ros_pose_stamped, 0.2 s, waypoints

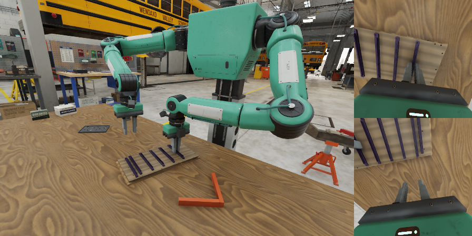R 512 -177 864, 0 0 -100, 96 -28 0, 30. L 396 -6 791, -1 0 -100, -96 28 1, 8. Base. Camera 883 384 1155, -74 -59 -33, -64 77 4
right_pose: {position: {x: 0.5120, y: -0.1774, z: 0.8637}, orientation: {x: 0.801, y: 0.598, z: 0.001, w: 0.001}}
right_gripper: {position: 0.0296}
left_pose: {position: {x: 0.3963, y: -0.0060, z: 0.7906}, orientation: {x: 0.599, y: -0.801, z: -0.003, w: 0.001}}
left_gripper: {position: 0.0084}
base: {forward: 0.0000, left: 0.0000, turn_left: 0.000}

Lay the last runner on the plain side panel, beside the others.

right_pose: {position: {x: 0.5121, y: -0.1776, z: 0.8636}, orientation: {x: 0.801, y: 0.598, z: 0.000, w: 0.002}}
left_pose: {position: {x: 0.3955, y: -0.0059, z: 0.7889}, orientation: {x: 0.599, y: -0.800, z: -0.003, w: 0.001}}
